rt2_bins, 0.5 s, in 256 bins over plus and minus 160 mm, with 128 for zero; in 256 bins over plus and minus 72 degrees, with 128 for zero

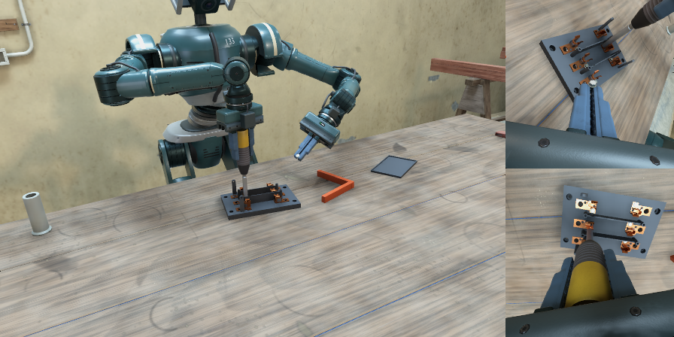R 479 -70 162, 0 0 -100, -18 98 0, 35. L 456 114 106, 12 -79 -60, -76 -46 45, 3. Base. Camera 1364 -434 529, -84 37 -40, 43 90 -6

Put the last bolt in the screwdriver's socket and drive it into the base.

0 128 128 128 128 128 128 208 126 74 127 127 82 100 255 128 128 128
